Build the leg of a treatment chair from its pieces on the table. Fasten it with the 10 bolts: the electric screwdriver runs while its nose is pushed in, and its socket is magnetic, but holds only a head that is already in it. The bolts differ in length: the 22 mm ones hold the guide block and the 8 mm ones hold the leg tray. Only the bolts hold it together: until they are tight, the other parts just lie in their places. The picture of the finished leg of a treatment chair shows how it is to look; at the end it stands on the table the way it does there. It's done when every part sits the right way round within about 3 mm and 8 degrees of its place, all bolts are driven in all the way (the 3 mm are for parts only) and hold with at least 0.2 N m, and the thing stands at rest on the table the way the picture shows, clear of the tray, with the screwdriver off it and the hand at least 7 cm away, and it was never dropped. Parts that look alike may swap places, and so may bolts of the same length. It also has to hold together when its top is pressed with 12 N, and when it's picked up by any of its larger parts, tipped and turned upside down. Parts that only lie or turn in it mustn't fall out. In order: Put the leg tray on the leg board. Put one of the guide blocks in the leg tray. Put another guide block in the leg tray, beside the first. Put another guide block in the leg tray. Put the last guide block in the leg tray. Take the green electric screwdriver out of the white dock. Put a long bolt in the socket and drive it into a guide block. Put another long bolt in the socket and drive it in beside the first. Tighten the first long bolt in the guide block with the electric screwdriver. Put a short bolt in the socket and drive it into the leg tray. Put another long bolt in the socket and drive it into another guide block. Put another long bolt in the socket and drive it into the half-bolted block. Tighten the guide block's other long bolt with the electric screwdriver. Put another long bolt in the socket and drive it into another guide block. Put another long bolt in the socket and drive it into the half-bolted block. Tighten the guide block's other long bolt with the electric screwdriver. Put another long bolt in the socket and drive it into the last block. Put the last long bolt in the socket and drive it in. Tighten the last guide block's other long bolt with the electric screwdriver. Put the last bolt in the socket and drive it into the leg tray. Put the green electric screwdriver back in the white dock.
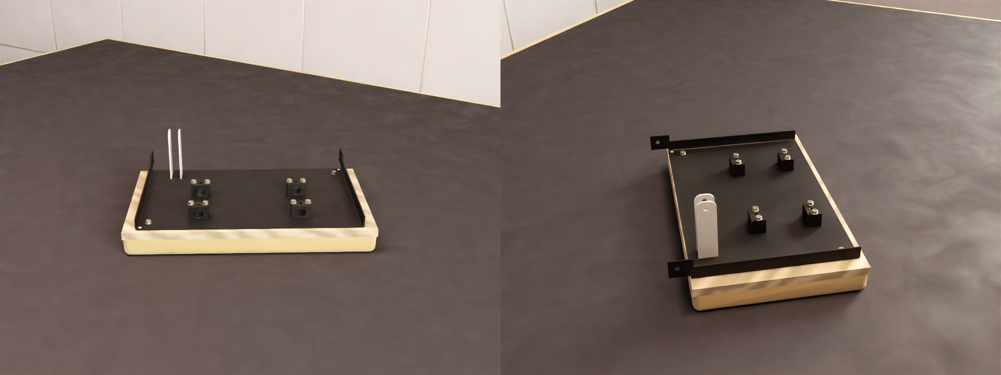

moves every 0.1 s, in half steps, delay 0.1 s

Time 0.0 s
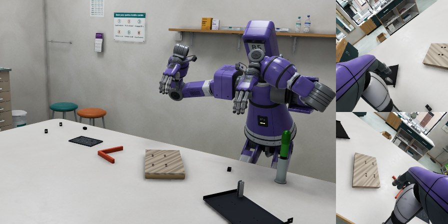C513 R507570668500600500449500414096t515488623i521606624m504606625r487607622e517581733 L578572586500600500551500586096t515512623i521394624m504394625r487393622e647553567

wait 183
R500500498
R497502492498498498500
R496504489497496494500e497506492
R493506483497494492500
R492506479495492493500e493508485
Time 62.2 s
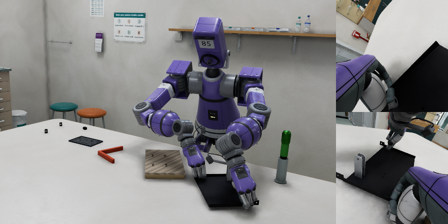C513 R541640563529596504515500401000t518540606i519552607m506544569r490541561e475596643 L572640507529596504486500599000t517461605i519448608m506456564r490458557e598581591

R500488502t501508496i502492496m500500499 L500488500m500499498
R500480500t501509495i502491495m500500499r500500499 L500478500r500499499
R498470502t501510494i502490494m500500498 L499468504t502485490
R495460505t501511494i502490494r500501499e487476498 L493460507
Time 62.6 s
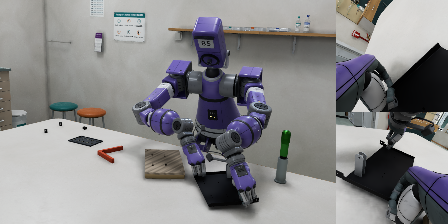C513 R541637563529596504515500401000t518539606i519552608m506544567r490541560e474594643 L572637507529596504486500599000t517461605i519449608m506455562r490457555e599579590

R484454515i502489493 L481456517
R471450529500502500500t502512493m500500499r500501499 L465456532
R457456546t502513492i502489492 L449460547500502500500
R447464556500502500500t502514491i502489492r500500499 L439466557500504500500
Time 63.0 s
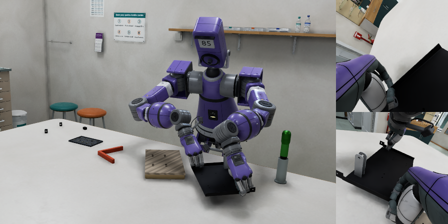C513 R536628569529596504514500401000t518539606i520551608m506544566r490542559e467590646 L566628513529596504486500599000t517461605i519449609m506455562r490457555e602577590

R439474561500502500500t502515491i502488492m500500499 L432472564
R438482565502504500500i503488491r500500499 L431482569502504502500e490494500
R437488570t503516490i503487491m500501499 L427490571
R437490572502502500500t503517489i503487490m500501499r500500499e442484575 L427494571502504500500
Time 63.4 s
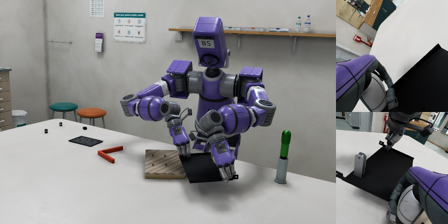C513 R523624582529596503512500401000t517539607i519551608m506544565r490542558e455588660 L553624526529596503489501599000t517461605i519449609m506455562r490457555e601576590

R437496572500502500500i503486489 L427498569
R437498572500504500500t503518488m500500499r500501499 L426498567502504500500
R437502570 L426496565e454500506
R435504570502502500500i503485489m500500499 L426500565500504500500
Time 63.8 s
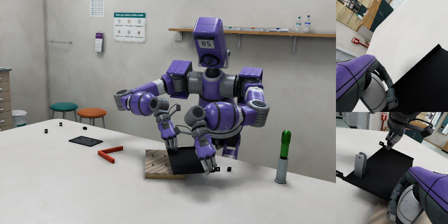C513 R511624597529596502510499400000t518539607i520551608m506545564r490543557e445585677 L539624540529596503491500600000t517461605i519449609m506455562r490457555e593578591

R431508571502502500500r500500499 L424504568500504500500
R435510570502502500500e474462598 L430510567
R440514567502502500500 L434514564500502500500
R448518562502502500500 L441518561500502500500
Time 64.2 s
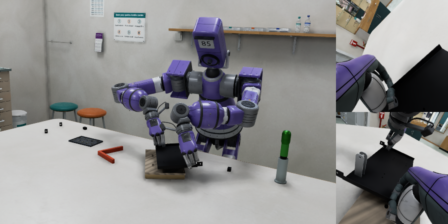C513 R498626611529596502508500400000t517539607i519551608m506545563r490543556e440579697 L524626553529596502493501600000t517461605i519449609m506455562r490457555e583579594

R456520550 L450522551502502500500
R468520536500502500500 L463522535
R481516519 L479518518t502485491
R489512508 L489512508
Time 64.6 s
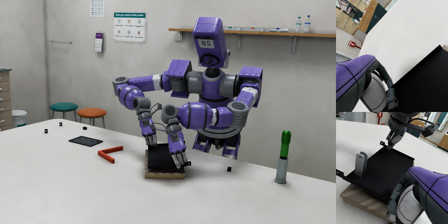C513 R491630619530596502507500400000t517539607i519550608m506545563r490543556e439575707 L517630561529596502494500600000t517461605i519449609m506455562r490457555e577582597

R494508501 L496506503
R498504500 Li504516486
hold
hold
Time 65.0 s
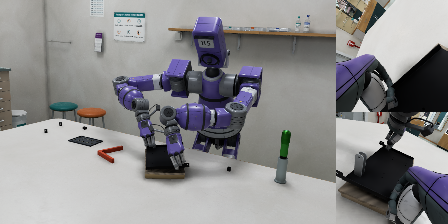C513 R490631619530596502507500400000t517539607i519551608m506545563r490543556e439574709 L516631562529596502494500600000t517461605i519449609m506455562r490457555e575583598

R500498500
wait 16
Ri503486489
hold
R500500500501500504500 L500498500498502502500e507494495
R502502500497500507500 L502500500497502507500
R502504498495500509500 L502504500495500509500
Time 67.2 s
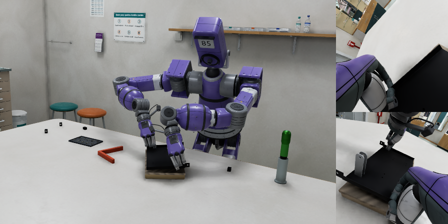C513 R490632619528596502507500400000t517539607i519551608m506545563r490543556e439575708 L516631561528596501494501600000t517461605i519449609m506455562r490457555e577582597

R502504498496500511500 L502506500496498511500
R500506500497500509500 L500506500497500509500
Rt504518487 L500504500
R500502500 L500502500
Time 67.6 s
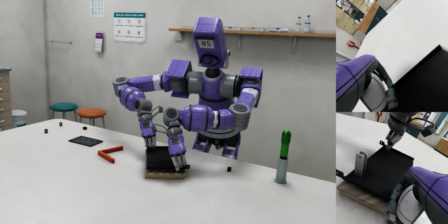C513 R490633619522597499507497400000t517539607i519551608m506545563r490543556e439575708 L516633561522597499494503600000t517461605i519449609m506455562r490457555e579584596

hold
hold
R500500500
hold
hold
hold
Li504517486
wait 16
R498502500 L498500498
R498502498
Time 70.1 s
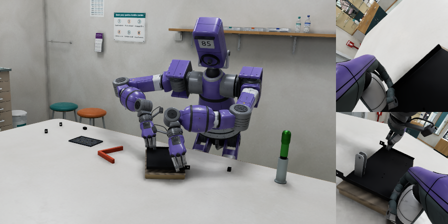C513 R490633619522598499507497400000t518539607i519551608m506545563r490543556e439576708 L516633561522597499494503600000t517461606i519449609m506455562r490457555e579584596

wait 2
R500500498
L502502500
R502500500
L502502502
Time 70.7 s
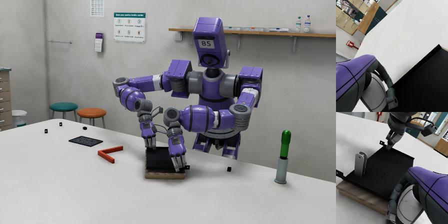C513 R490633619522598499507497400000t518539607i519551608m506545563r490543556e439576708 L516633561522598499494503600000t517461606i519449609m506455562r490457555e579584596

R502502502
R500502502 L498500502
hold
R498498500
